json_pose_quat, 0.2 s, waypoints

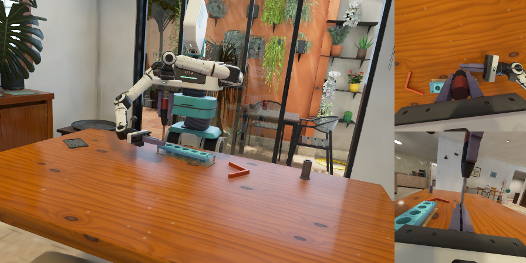R 520 41 105, 18 98 1, 98 -18 0, 3. L 523 48 242, 0 0 -100, 2 -100 0, 35. Base. Camera 1725 634 500, -92 -32 -23, -35 93 10
{"right": {"position": [0.520, 0.041, 0.105], "rotation": [0.452, -0.541, -0.452, -0.546], "gripper": 0.003}, "left": {"position": [0.523, 0.048, 0.242], "rotation": [0.001, -1.000, -0.009, 0.000], "gripper": 0.035}, "base": [0.000, 0.000, 0.000]}

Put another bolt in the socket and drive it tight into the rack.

{"right": {"position": [0.519, 0.042, 0.107], "rotation": [0.454, -0.542, -0.449, -0.546], "gripper": 0.005}, "left": {"position": [0.523, 0.050, 0.238], "rotation": [0.002, -1.000, -0.009, -0.001], "gripper": 0.000}}
